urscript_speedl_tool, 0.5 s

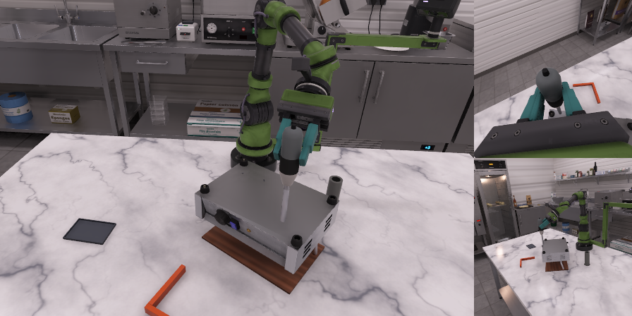R 103 306 504, -34 55 -77, -91 0 41, 36. Camera 666, 1 53 85, 100 -2 0

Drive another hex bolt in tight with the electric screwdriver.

speedl(in_tool([-0.032, 0.233, -0.040, -0.57, -0.04, 0.37]), a=5)
rq_move(255)
